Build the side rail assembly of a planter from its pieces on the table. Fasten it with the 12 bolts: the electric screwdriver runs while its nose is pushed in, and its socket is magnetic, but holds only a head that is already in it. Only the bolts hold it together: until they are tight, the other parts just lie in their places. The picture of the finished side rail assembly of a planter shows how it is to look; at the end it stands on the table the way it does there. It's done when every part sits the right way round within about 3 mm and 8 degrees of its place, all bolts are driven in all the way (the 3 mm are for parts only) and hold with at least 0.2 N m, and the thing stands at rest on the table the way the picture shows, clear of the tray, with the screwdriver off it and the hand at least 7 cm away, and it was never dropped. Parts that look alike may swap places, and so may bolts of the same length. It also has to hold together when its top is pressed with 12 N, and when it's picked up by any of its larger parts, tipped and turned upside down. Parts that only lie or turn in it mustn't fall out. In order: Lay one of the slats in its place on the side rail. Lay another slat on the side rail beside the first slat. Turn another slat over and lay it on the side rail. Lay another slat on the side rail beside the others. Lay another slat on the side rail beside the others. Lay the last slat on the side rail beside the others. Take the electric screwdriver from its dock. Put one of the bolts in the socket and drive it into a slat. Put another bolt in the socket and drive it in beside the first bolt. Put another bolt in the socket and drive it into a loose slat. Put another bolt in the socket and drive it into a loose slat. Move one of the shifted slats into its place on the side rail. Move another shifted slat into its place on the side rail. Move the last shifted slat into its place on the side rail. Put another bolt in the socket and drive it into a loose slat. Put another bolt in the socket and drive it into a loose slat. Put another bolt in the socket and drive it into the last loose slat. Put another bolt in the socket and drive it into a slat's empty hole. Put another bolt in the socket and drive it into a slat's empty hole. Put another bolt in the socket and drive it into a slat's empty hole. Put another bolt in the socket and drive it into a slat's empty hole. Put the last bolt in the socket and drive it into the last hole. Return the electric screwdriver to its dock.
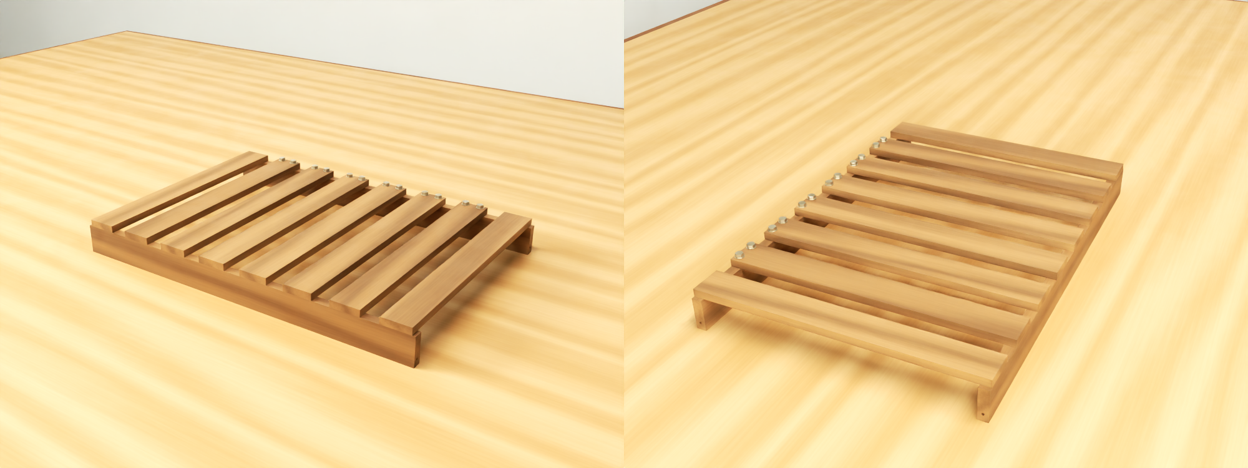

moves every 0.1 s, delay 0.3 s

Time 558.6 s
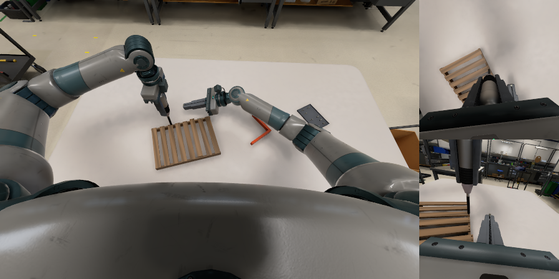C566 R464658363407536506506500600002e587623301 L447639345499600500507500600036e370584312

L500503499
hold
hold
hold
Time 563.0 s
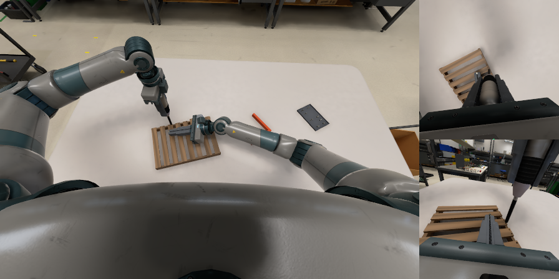C566 R447667331407536505506500600002e585632290 L447640345500600501507499600036e370585312

hold
L499503499
hold
hold
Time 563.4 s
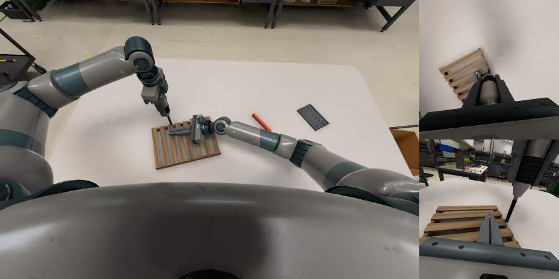C566 R447667331407536506506500600002e585632290 L447640345500600501506499600036e370585312

hold
hold
hold
L500503498
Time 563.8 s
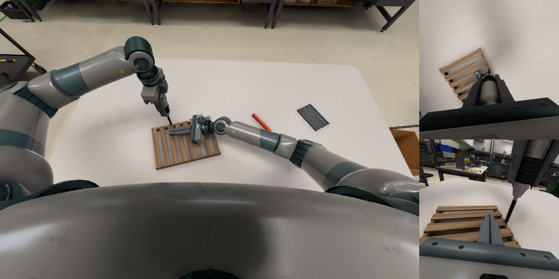C566 R447667331407536506506500600002e585632290 L447640345500600501507499600036e370585312

hold
hold
hold
hold
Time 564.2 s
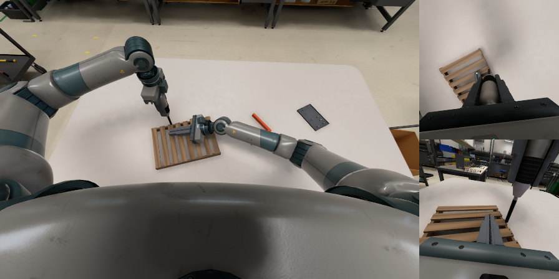C566 R447667331407536505506500600002e585632290 L447640345500600501507499600036e370585312

hold
hold
hold
hold
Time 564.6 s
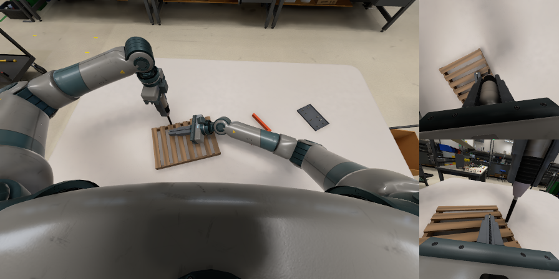C566 R447667331407536506506500600002e585632290 L447640345500600501506499600036e370585312

hold
hold
L499502499
hold
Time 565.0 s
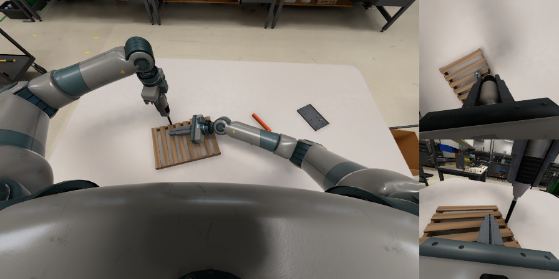C566 R447667331407536505506500600002e585632290 L447640345500600501507499600036e370585312

hold
hold
hold
hold
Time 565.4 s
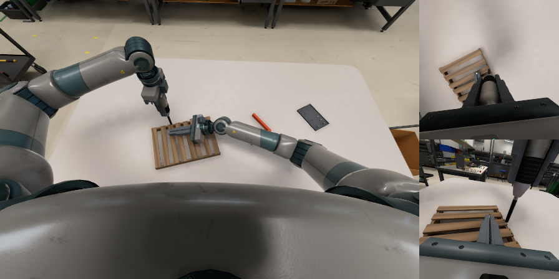C566 R447667331407536505506500600002e585632290 L447640345500600501506499600036e370585312

hold
hold
hold
hold
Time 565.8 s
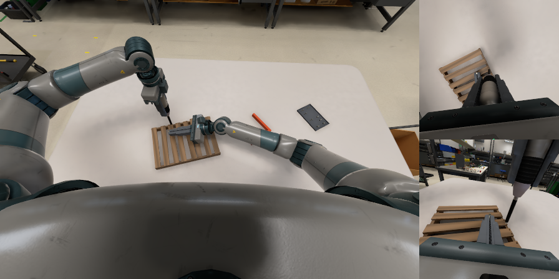C566 R447667331407536505506500600002e585632290 L447640345500600501506499600036e370585312

hold
hold
hold
hold
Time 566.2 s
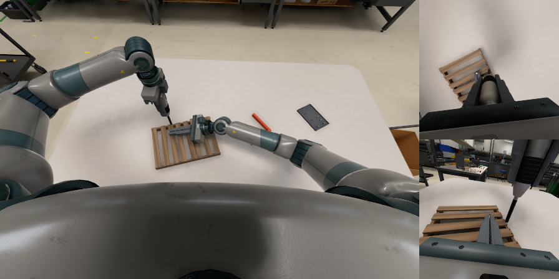C566 R447667331407536506506500600002e585632290 L447640345500600501506499600036e370585312

hold
hold
hold
hold
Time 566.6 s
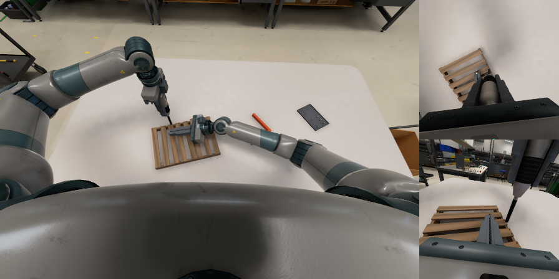C566 R447667331407536506506500600002e585632290 L447640345500600501506499600036e370585312

hold
hold
hold
hold
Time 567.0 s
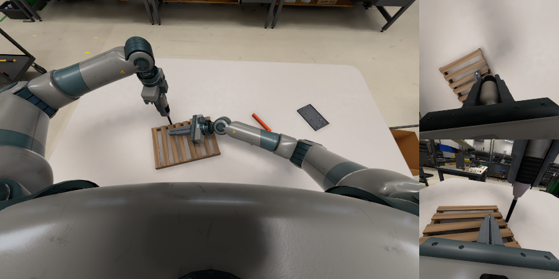C566 R447667331407536506506500600002e585632290 L447640345500600501506499600036e370585312

hold
hold
hold
hold
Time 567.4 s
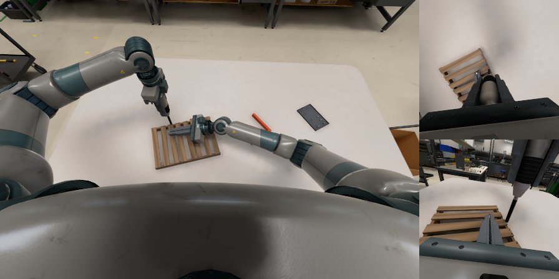C566 R447667331407536506506500600002e585632290 L447640345500600501506499600036e370585312

hold
hold
hold
hold
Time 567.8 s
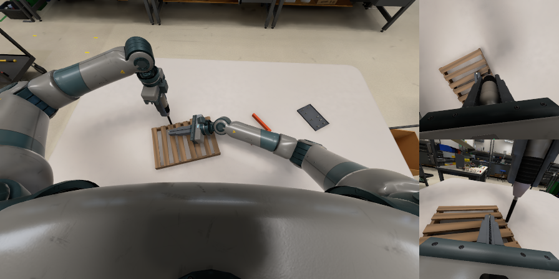C566 R447667331407536506506500600002e585632290 L447640345500600501506499600036e370585312

hold
hold
hold
hold
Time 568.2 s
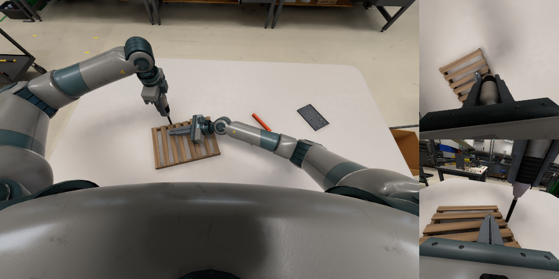C566 R447667331407536506506500600002e585632290 L447640345500600501506499600036e370585312

hold
hold
hold
hold
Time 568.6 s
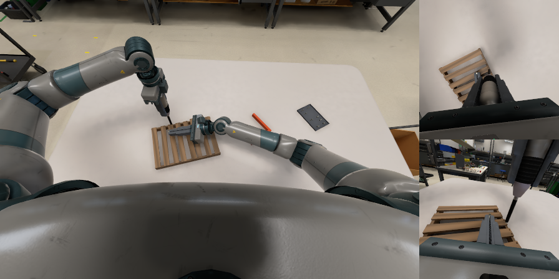C566 R447667331407536506506500600002e585632290 L447640345500600501506499600036e370585312

hold
hold
hold
hold
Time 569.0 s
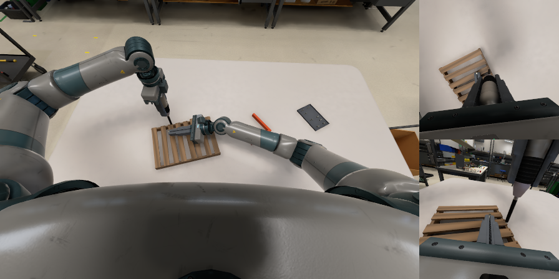C566 R447667331407536506506500600002e585632290 L447640345500600501506499600036e370585312

hold
hold
hold
hold
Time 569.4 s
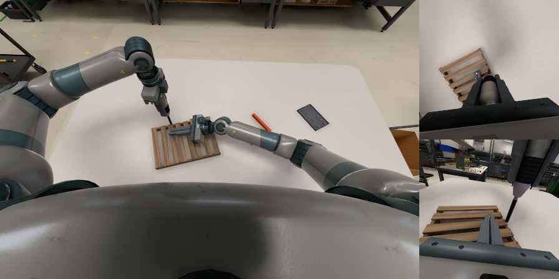C566 R447667331407536506506500600002e585632290 L447640345500600501506499600036e370585312

hold
hold
hold
hold
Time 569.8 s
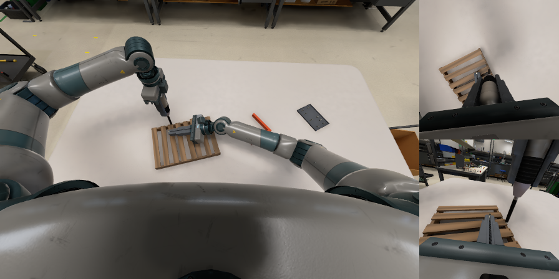C566 R447667331407536506506500600002e585632290 L447640345500600501506499600036e370585312

hold
hold
hold
hold
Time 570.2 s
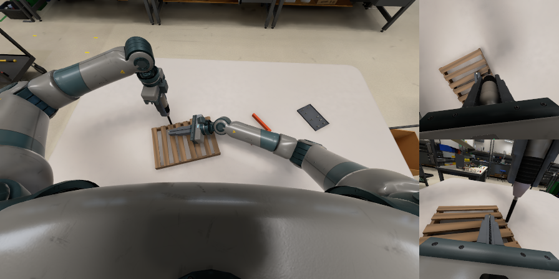C566 R447667331407536506506500600002e585632290 L447640345500600501506499600036e370585312

hold
hold
hold
hold
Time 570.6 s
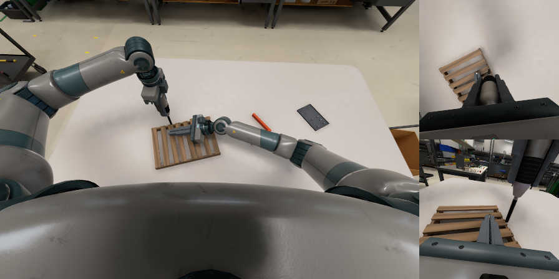C566 R447667331407536506506500600002e585632290 L447640345500600501506499600036e370585312

hold
hold
hold
hold
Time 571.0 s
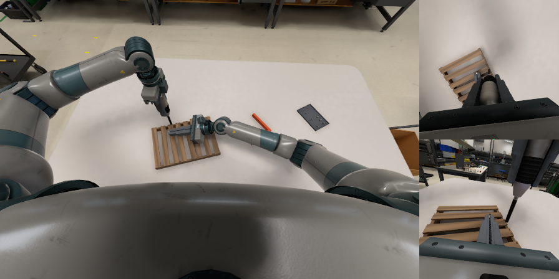C566 R447667331407536506506500600002e585632290 L447640345500600501506499600036e370585312

hold
hold
hold
hold
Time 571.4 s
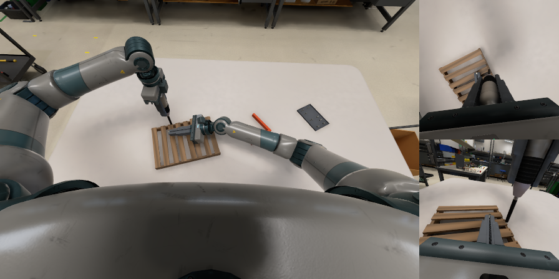C566 R447667331407536506506500600002e585632290 L447640345500600501506499600036e370585312

hold
hold
hold
hold
